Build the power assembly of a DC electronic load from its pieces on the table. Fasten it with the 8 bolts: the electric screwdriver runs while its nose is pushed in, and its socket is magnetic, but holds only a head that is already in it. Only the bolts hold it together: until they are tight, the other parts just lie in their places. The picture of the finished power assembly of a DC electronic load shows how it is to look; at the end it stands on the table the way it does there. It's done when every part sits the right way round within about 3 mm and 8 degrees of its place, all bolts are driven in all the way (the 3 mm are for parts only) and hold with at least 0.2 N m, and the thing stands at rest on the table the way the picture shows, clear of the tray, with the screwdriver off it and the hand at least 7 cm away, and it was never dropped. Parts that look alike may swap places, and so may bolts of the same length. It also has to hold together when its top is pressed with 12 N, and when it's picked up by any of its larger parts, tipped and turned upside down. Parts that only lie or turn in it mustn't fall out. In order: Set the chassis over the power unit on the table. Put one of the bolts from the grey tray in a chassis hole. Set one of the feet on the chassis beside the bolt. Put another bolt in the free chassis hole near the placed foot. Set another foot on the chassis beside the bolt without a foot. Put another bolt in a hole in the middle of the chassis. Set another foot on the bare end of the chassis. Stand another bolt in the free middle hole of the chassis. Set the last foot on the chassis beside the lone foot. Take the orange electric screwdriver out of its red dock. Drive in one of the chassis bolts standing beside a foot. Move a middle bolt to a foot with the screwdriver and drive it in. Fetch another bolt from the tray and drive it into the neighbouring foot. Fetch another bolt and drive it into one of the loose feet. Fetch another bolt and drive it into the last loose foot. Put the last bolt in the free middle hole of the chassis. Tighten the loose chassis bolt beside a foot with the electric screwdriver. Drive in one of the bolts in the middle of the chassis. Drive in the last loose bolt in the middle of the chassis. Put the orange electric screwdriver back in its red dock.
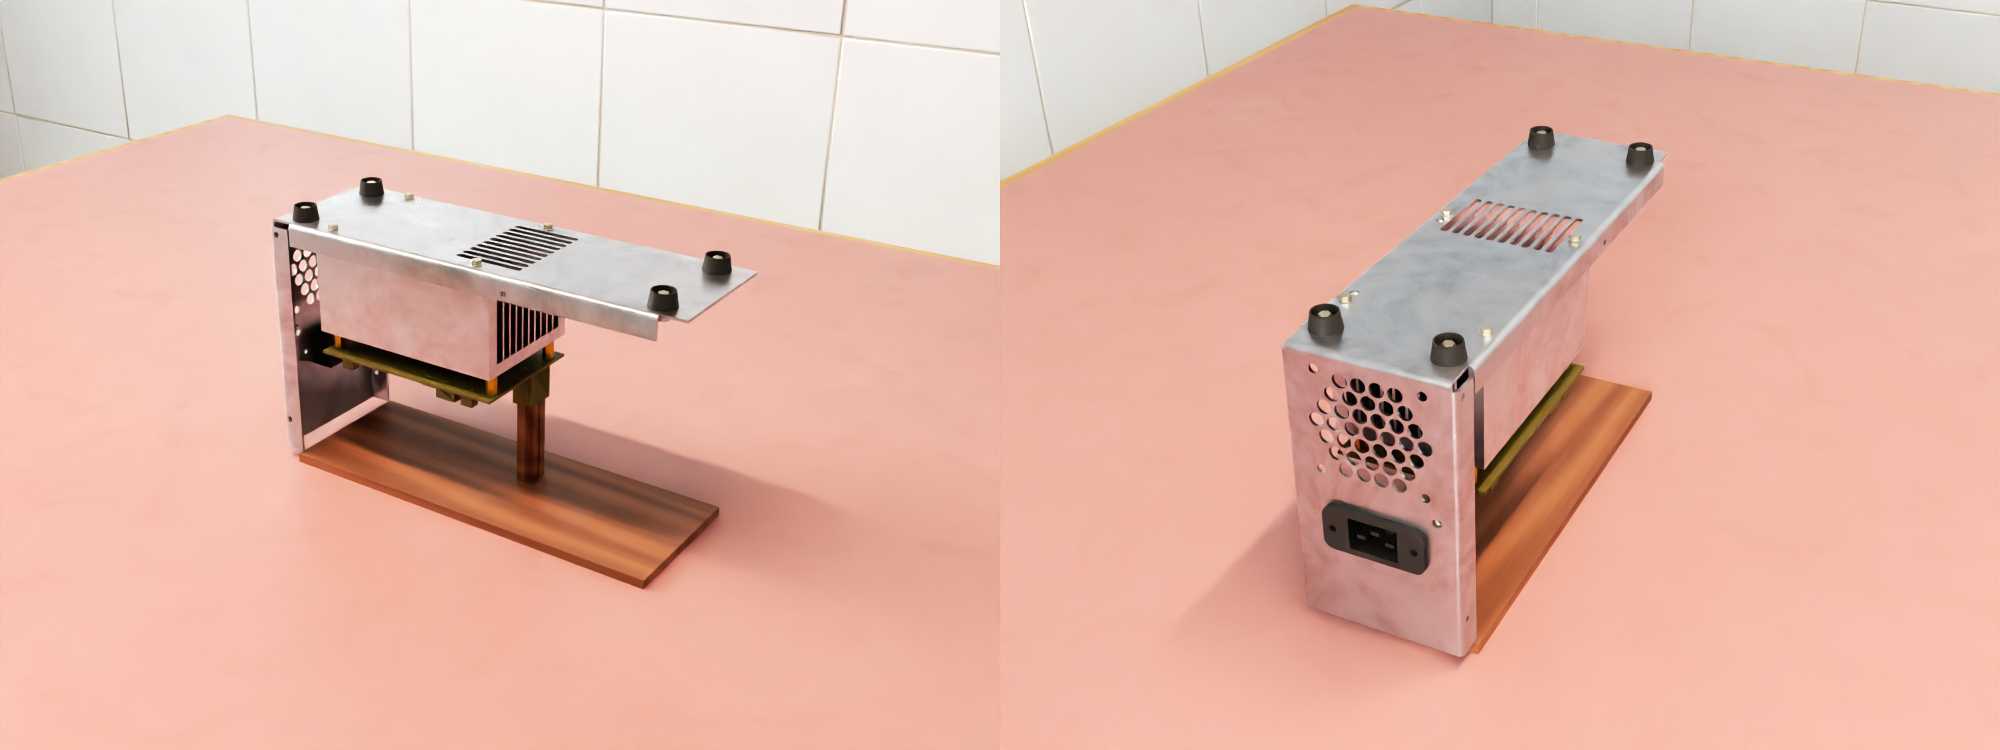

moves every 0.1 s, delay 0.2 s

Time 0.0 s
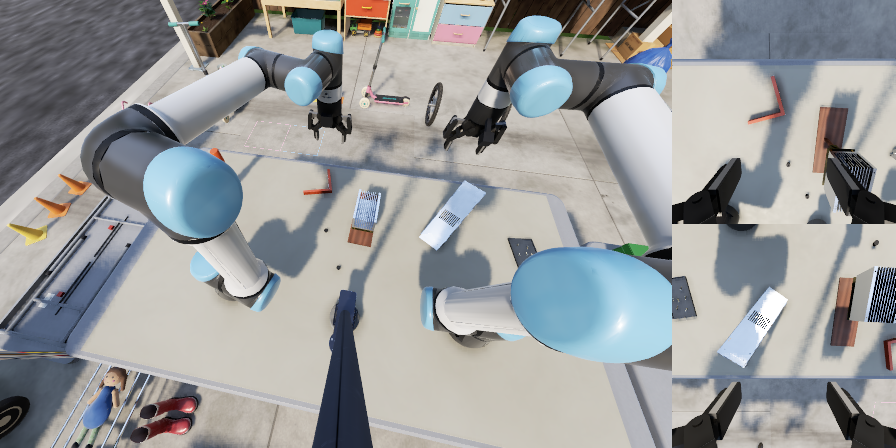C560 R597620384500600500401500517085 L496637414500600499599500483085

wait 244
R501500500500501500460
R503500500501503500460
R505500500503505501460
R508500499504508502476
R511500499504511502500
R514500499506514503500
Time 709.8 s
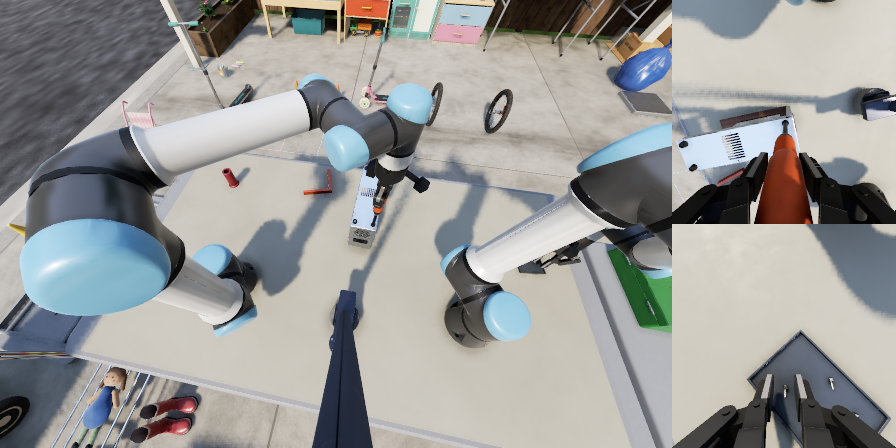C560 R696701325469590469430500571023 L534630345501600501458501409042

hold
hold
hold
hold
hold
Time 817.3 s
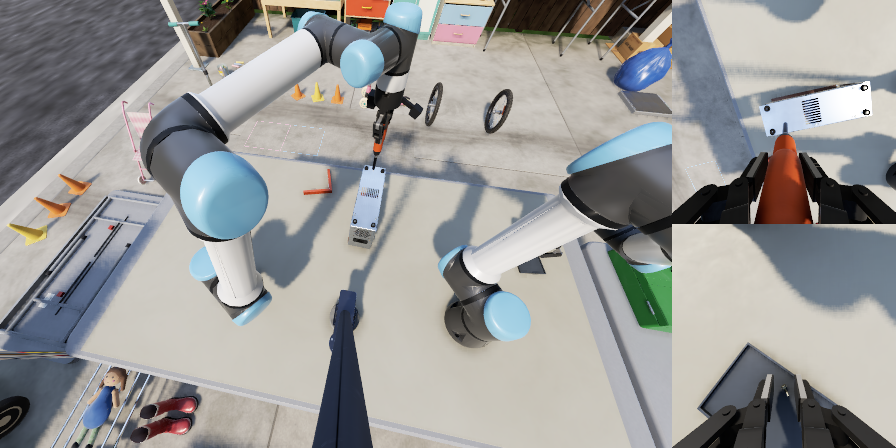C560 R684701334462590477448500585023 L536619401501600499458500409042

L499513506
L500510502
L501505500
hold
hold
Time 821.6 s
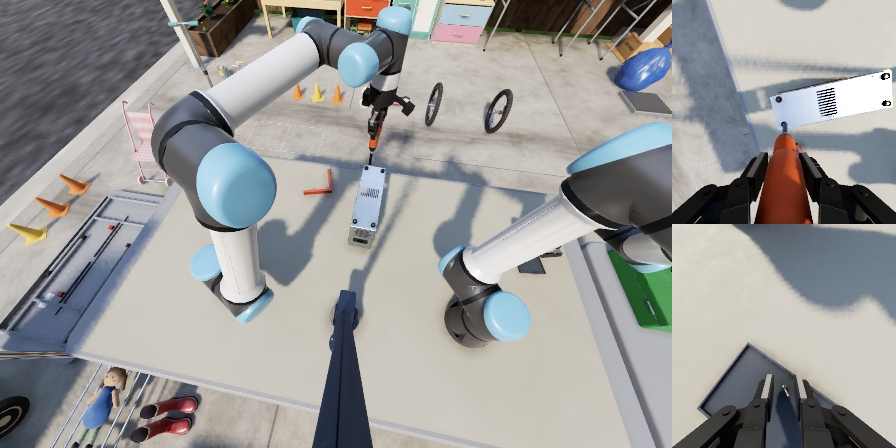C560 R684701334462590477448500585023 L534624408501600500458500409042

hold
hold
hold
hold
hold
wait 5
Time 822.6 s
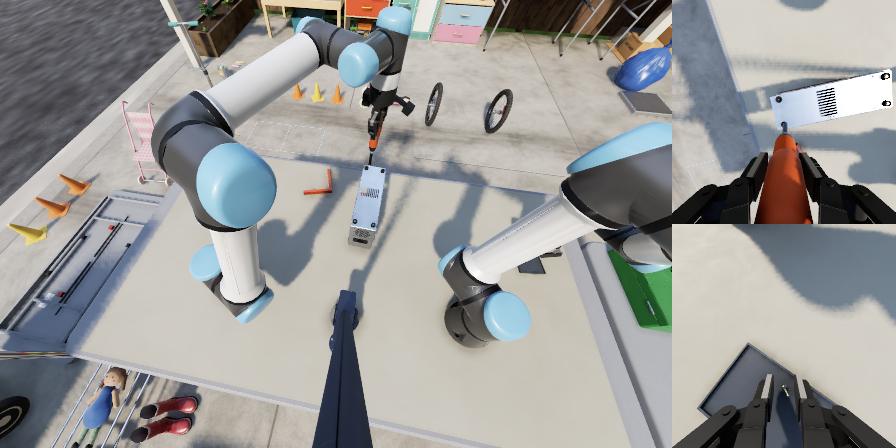C560 R684701334462590477448500585023 L534624408501600500458500409042

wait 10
L499500500
L497501501
L497502503
L497502503
L497503502
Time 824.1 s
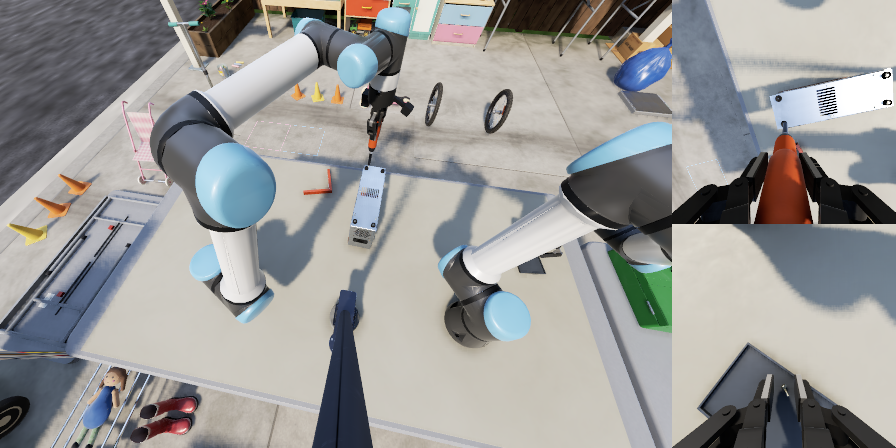C560 R684701334462590477448500585023 L533625409501600500458500409042

L498504502
L498504502
L499503501
L500502500
L500502500
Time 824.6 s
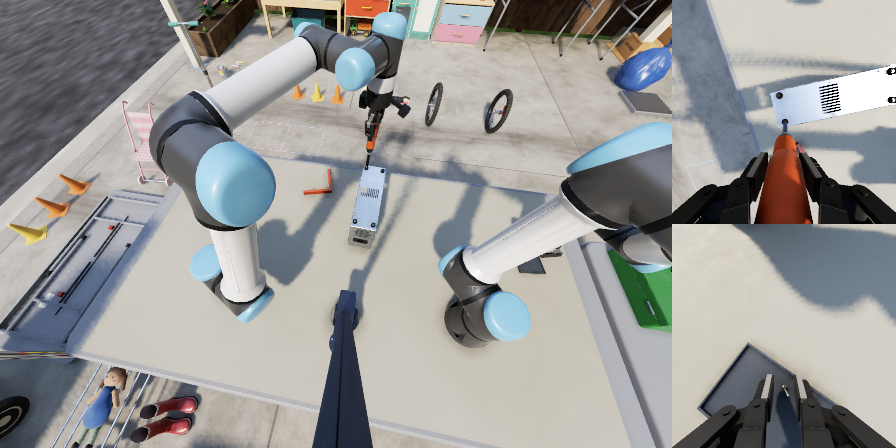C560 R684701334462590477448500585023 L532627410501600500458500409042

L500502500
L500501500
L500501500
hold
hold
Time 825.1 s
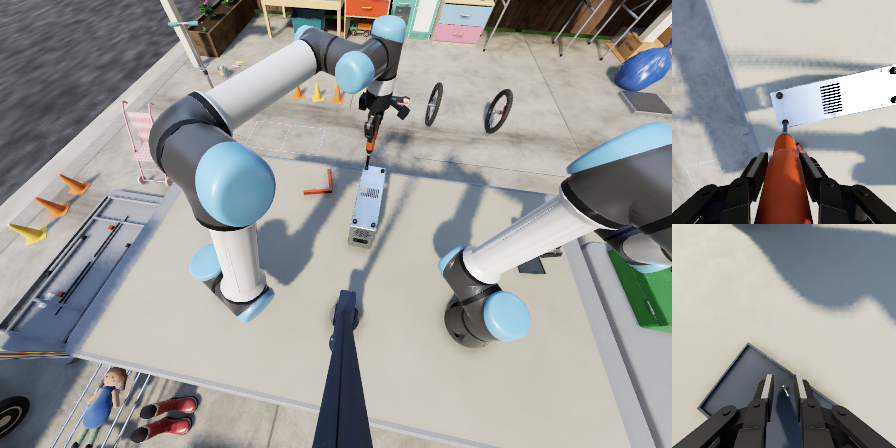C560 R684701334462590477448500585023 L532629410501600500458500409042

hold
hold
hold
hold
hold
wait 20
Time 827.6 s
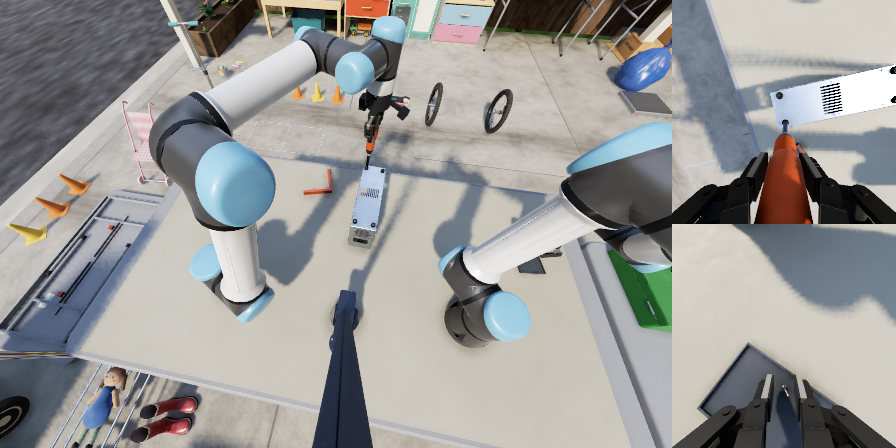C560 R684701334462590477448500585023 L532629410501600500458500409042

hold
hold
hold
hold
hold
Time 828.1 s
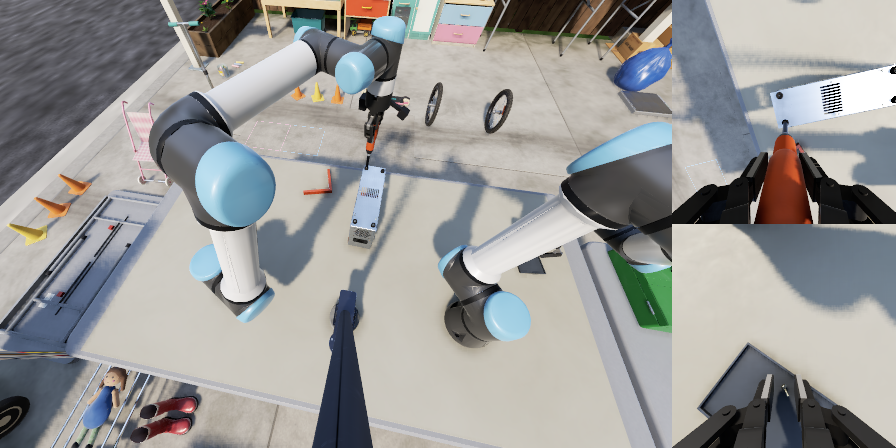C560 R684701334462590477448500585023 L532629410501600500458500409042

hold
hold
hold
hold
hold
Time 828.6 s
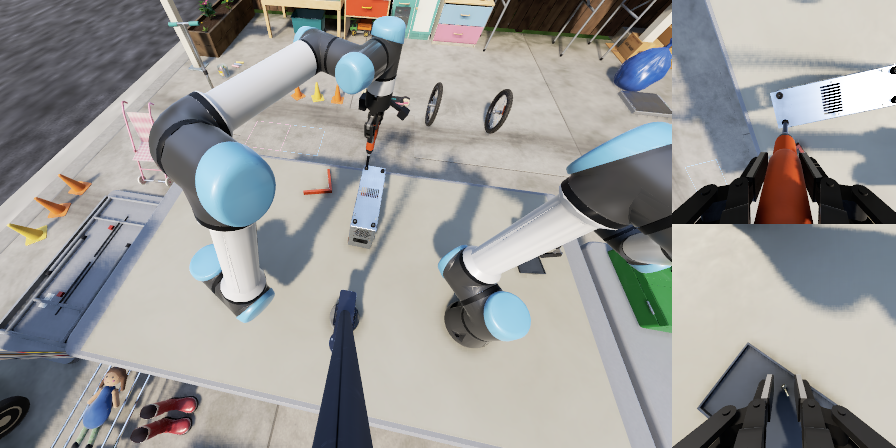C560 R684701334462590477448500585023 L532629410501600500458500409042

hold
hold
hold
hold
hold
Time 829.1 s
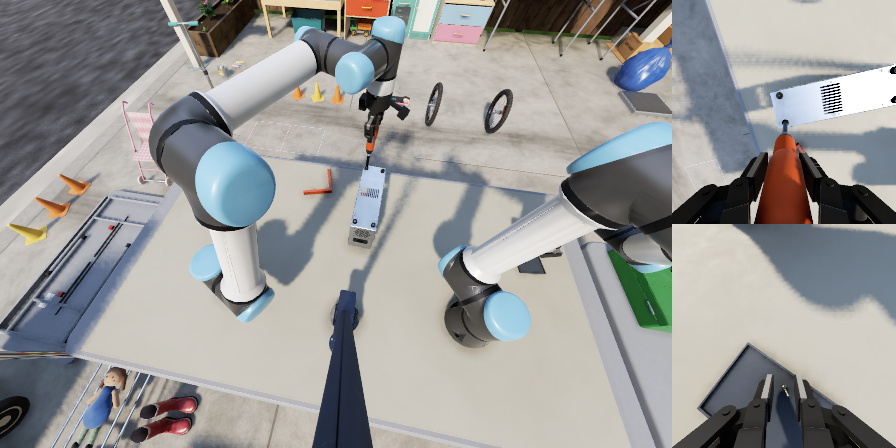C560 R684701334462590477448500585023 L532629410501600500458500409042

hold
hold
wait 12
L500500499
hold
L500501499
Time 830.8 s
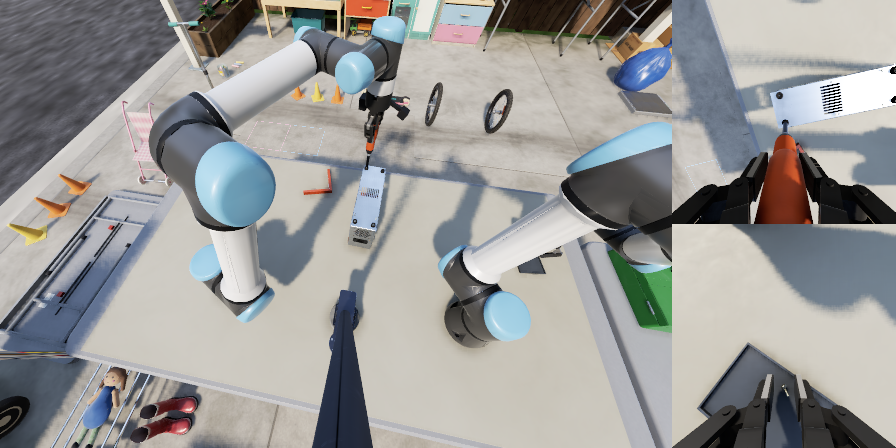C560 R684701334462590477448500585023 L532629410501600500458500409042

hold
L500501500
L500499500
hold
hold
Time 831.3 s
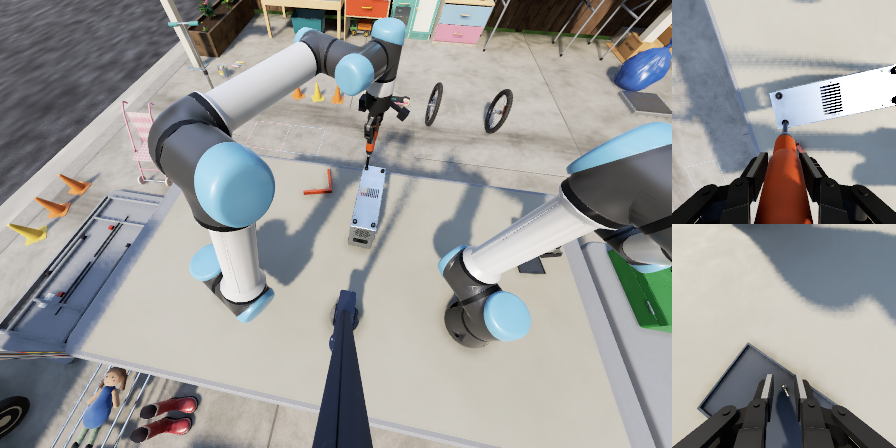C560 R684701334462590477448500585023 L532629409501600500458500409042

hold
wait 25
L500500500
L500502500
L500504500
L500505500
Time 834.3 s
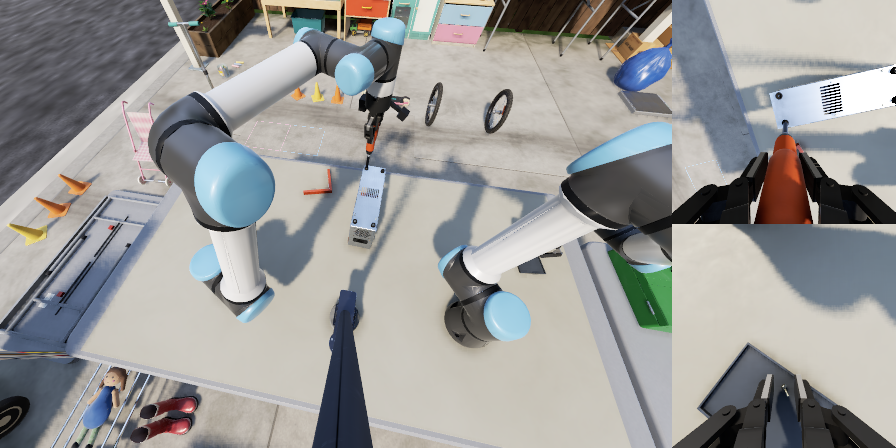C560 R684701334462590477448500585023 L532629409501600500458500409042

hold
hold
hold
hold
L500504500
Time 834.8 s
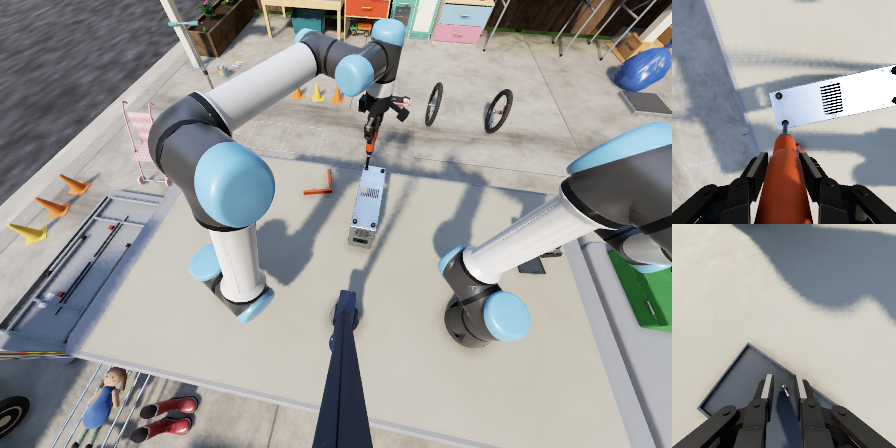C560 R684701334462590477448500585023 L532630409501600500458500409042

hold
hold
L500503499
L501504499
hold
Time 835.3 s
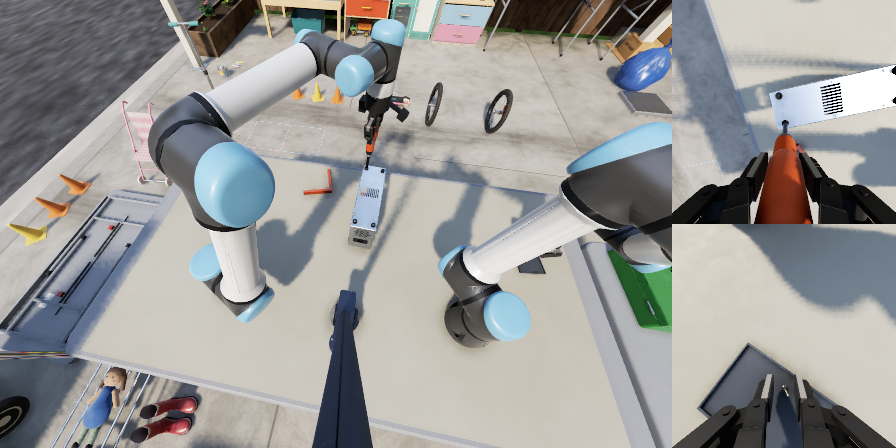C560 R684701334462590477448500585023 L532630409501600500458500409042

L501504500
L501503501
hold
L499504501
hold
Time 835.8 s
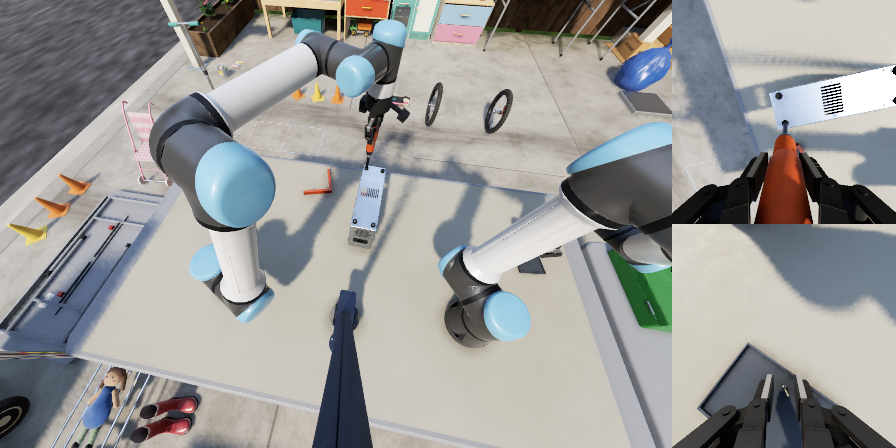C560 R684701334462590477448500585023 L532630409501600500458500409042

hold
hold
L500504500
hold
hold
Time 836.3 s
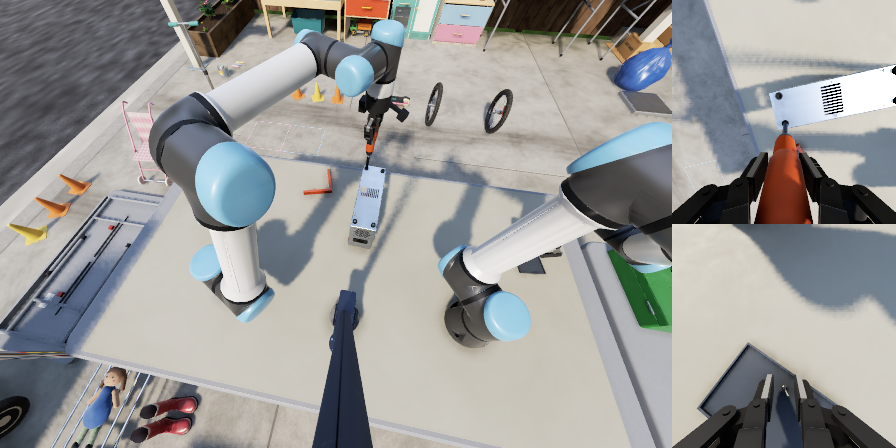C560 R684701334462590477448500585023 L532631410501600500458500409042

hold
hold
hold
hold
hold
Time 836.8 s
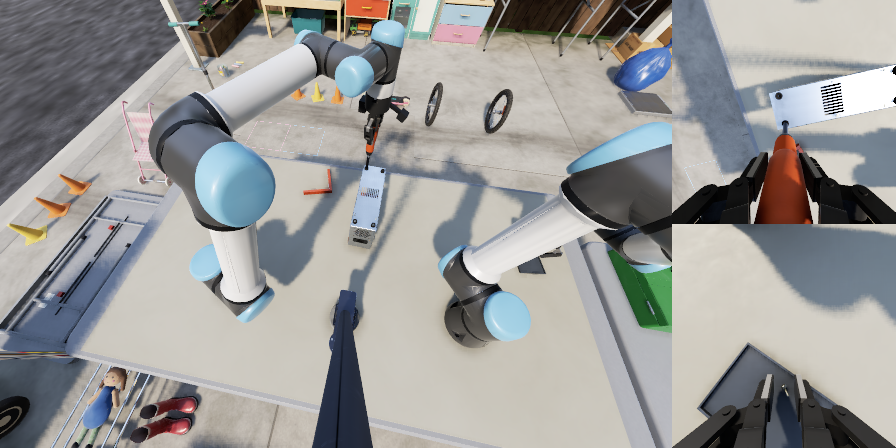C560 R684701334462590477448500585023 L532631410501600500458500409042

hold
hold
hold
hold
hold
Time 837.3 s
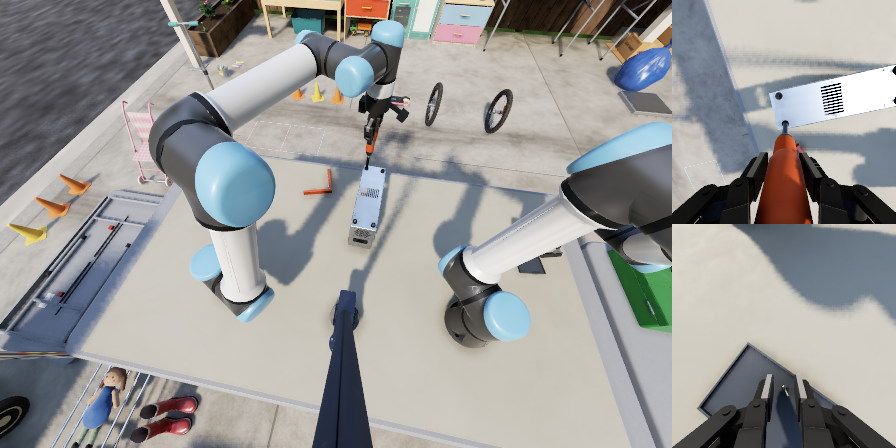C560 R684701334462590477448500585023 L532631410501600500458500409042

hold
hold
hold
hold
hold
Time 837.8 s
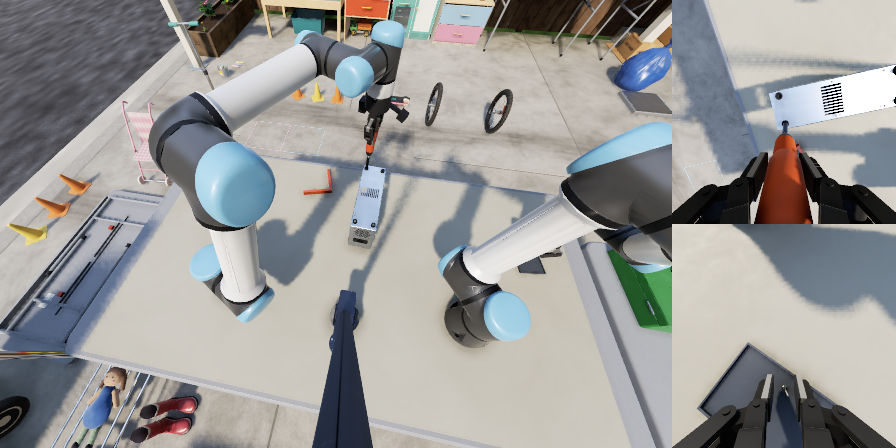C560 R684701334462590477448500585023 L532631410501600500458500409042

hold
hold
hold
hold
hold
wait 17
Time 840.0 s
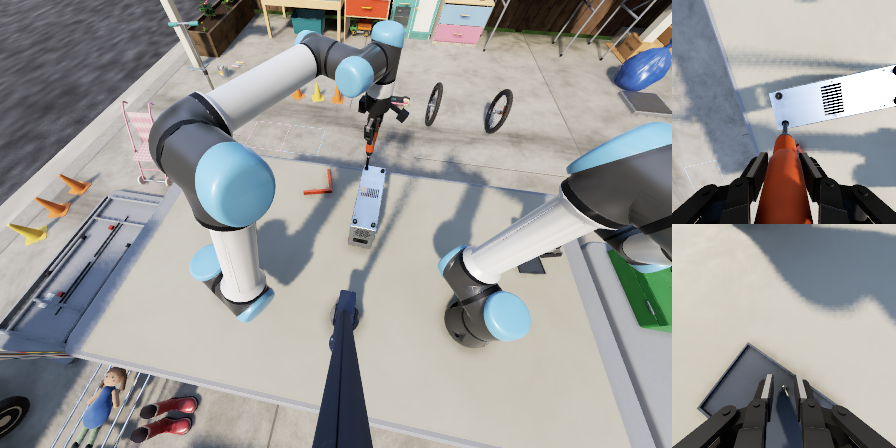C560 R684701334462590477448500585023 L532631410501600500458500409042

hold
hold
hold
hold
hold
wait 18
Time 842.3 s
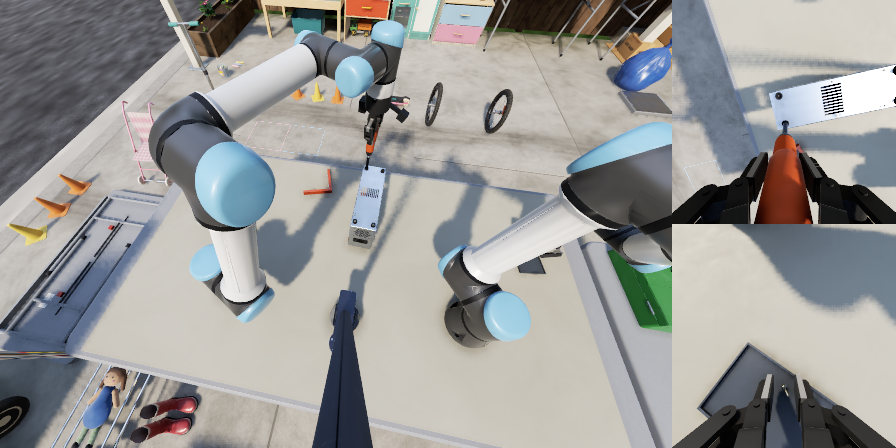C560 R684701334462590477448500585023 L532631410501600500458500409042

hold
hold
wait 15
L500503499
L500504499
hold
